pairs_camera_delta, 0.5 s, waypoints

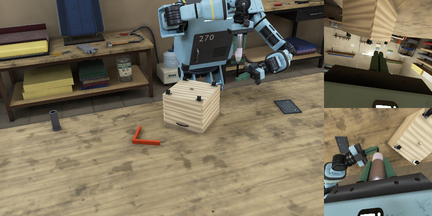R 372 -293 1552, 5 88 47, -95 18 -25, 32. L 388 -148 1633, -89 38 -25, 41 42 -81, 2. Base. Camera 1622, -5 -88 -47

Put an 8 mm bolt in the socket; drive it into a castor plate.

R: position x=+0 y=+3 z=+2 grip=-32 | L: position x=+0 y=-2 z=-1 rotation rx=+0.0 ry=+0.1 rz=+0.1 grip=-2 | base forward=+0 left=+0 turn_left=+0.0
